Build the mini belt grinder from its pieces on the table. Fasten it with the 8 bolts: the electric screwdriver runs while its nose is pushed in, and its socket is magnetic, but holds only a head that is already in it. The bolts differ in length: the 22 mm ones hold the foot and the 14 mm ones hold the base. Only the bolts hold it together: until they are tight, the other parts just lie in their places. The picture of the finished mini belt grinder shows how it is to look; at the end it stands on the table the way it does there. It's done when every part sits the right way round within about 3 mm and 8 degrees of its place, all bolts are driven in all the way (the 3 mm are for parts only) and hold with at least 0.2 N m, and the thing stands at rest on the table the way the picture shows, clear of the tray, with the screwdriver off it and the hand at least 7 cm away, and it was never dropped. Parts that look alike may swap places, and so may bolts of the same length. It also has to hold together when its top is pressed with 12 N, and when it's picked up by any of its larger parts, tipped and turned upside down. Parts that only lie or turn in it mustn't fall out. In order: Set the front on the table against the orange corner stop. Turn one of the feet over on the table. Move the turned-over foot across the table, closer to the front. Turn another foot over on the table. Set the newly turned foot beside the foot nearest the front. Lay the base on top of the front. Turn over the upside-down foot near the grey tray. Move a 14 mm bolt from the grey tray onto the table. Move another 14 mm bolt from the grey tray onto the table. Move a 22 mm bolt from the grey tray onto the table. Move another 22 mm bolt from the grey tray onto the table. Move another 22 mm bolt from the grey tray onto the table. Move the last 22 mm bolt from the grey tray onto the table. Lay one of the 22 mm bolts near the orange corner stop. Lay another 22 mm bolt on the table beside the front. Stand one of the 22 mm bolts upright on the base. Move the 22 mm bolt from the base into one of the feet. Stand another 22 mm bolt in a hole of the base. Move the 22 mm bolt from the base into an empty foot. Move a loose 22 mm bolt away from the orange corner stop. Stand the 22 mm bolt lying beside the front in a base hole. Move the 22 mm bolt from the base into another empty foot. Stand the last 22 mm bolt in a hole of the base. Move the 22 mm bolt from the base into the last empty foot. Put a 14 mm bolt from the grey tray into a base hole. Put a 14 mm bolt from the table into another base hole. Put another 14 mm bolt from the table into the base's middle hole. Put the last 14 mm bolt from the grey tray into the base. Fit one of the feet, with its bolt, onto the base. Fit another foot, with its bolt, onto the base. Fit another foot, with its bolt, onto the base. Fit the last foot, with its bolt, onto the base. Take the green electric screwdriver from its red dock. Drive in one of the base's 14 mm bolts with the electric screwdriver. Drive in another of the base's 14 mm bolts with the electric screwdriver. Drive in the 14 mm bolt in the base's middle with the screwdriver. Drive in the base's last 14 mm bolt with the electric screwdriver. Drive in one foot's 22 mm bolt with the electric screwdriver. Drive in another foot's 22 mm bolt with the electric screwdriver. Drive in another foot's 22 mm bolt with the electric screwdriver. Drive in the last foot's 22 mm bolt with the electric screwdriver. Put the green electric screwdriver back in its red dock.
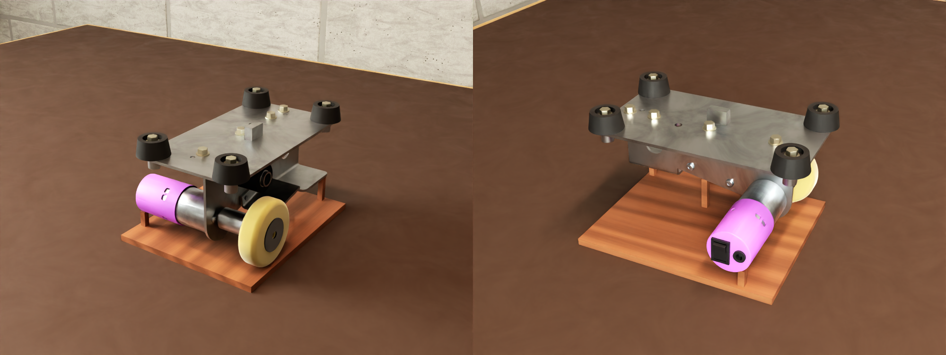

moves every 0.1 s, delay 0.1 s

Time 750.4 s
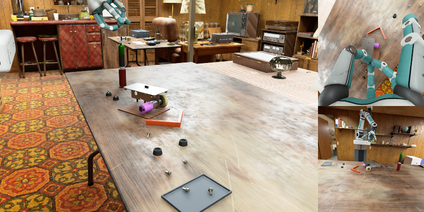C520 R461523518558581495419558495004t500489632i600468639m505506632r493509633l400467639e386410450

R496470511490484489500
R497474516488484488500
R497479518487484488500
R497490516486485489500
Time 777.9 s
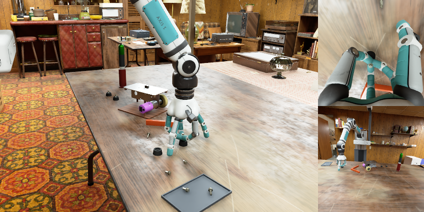C520 R519606455500600500431500572000t500494632i590471645m505506632r494508632l411471645e456464444

R499501500
R499501500t499512490
Rt499512490
R499500499t499512490
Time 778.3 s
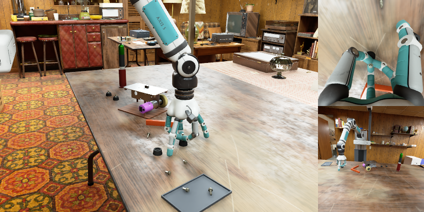C520 R519606455500600500431500572000t500494631i590471645m505506631r494508632l411471645e457464444

Rt499512490
Rt499512490
Rt499512490
Rt499512490
Rt499512490
Rt499512490
R499499500t499512490
Rt499512490
Rt499512490
Rt499512490
Rt499512490
Rt499512490
Rt499512490
Rt499512490
Rt499512490
Rt499512490
Rt499512490
Rt499512490r511487485
R499498499t499512490
R500497499t499512489
R501498498t499512489
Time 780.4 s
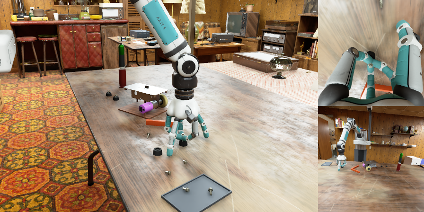C520 R519606455500600500431500572000t500494632i590471645m505506631r494508632l411471645e456464444

R501499498t499512489
Rt499512489
Rt499512489
Rt499512489
Rt499512489
Rt499512489
R499500500t499512489
R499501500t499512489
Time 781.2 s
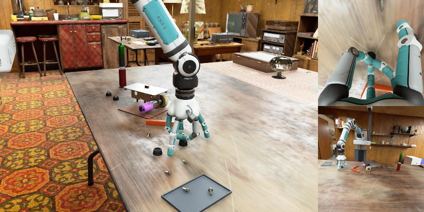C520 R520606455500600500431500572000t500494632i590471645m505506631r494508632l411471645e456464443

Rt499512489
R500500499t499512489r511487484
Rt499512489
R499500499t499512489
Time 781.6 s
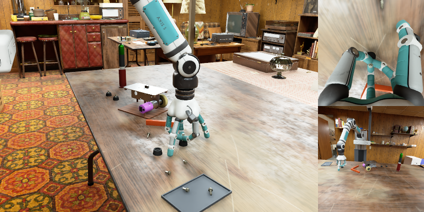C520 R520606455500600500431500572000t500494632i590471645m505506631r494508632l411471645e457464443

Rt499512489
R499500500t499512489
Rt499512489
Rt499512489
R499500499t499512489
Rt499512489
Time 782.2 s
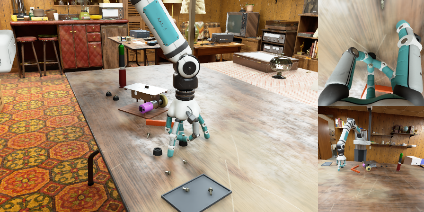C520 R520607455500600500431500572000t500494632i590471645m505506631r494508632l411471645e457465443

R499500499t499512489m492493493
R499500500t499512489
Rt499512490
Rt499512489
Rt499512489
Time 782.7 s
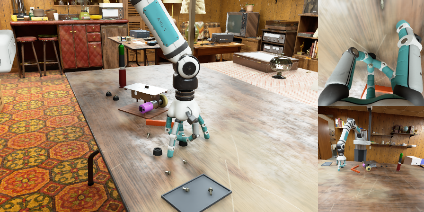C520 R520607455500600500431500572000t500494632i590471645m505506631r494508632l411471645e457465443

Rt499512489
Rt499512489
Rt499512489
Rt499512489
Rt499512489
Rt499512489
Rt499511490r510487485
Rt499506495m496497497r505493493
Rt500499500m500499500r501500500
Rm500501500r500501500
Rt500499500m501501500
Rm501501500r499501500
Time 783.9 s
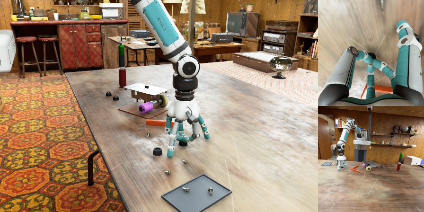C520 R520607455500600500431500572002t500492632i590471645m505506632r494508632l411471645e457465443

Rt500499500m501502500r499502500
Rt500494500i503499499m503505500r496505500l497499499
Rt500488500i513496493m506509500r494509500l487496492
R500500499t500486500i516495490m506508501r492511500l487496492
